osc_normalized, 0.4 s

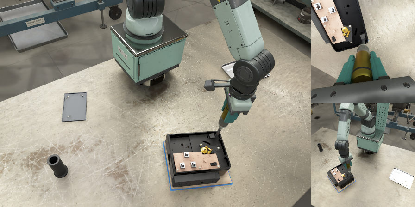R 475 -15 228, -1 8 -100, -83 55 6, 33. Camera 662 -489 829, -46 40 -80, 57 82 8

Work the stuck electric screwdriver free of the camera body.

[0.002, 0.000, -0.009, 0.008, -0.008, -0.004, -0.02]
